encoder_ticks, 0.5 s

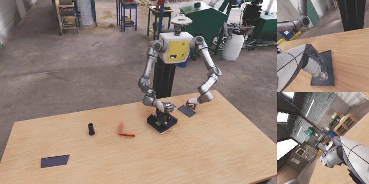R joints 24 24 13 87 92 -54 29, 736 -278 994, 17 99 1, 98 -17 3, 0, tips 22 61 116, 21 38 77, 6 37 76, -10 33 70. L joints 59 15 -56 67 94 -88 -78, 589 -26 797, -7 6 -100, 69 72 0, 4, tips 17 -36 122, 19 -66 123, 7 -47 80, -11 -43 72. Torso joints 735. Base. Camera 1684 -879 1892, -78 24 -58, 27 96 4
2316,2319,2199,3041,3090,1433,2380,0,22,61,116,21,38,77,6,37,76,-10,33,70,2725,2224,1416,2808,3117,1041,1161,4,17,-36,122,19,-66,123,7,-47,80,-11,-43,72,735,0,0,2048

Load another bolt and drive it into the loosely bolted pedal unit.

2316,2321,2198,3044,3086,1433,2383,0,23,69,112,21,47,61,5,46,63,-10,44,59,2717,2201,1407,2760,3105,1051,1123,4,17,-36,122,19,-66,123,7,-47,80,-11,-43,72,735,0,0,2048
